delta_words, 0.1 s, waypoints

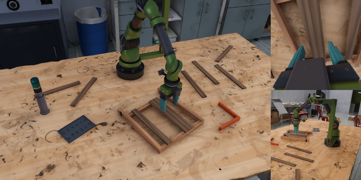R 159 780 838, 0 100 0, -79 0 -61, 70. Camera 857, 0 64 77, 100 0 0

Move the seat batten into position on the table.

R left 2 down 38 tipaway 0
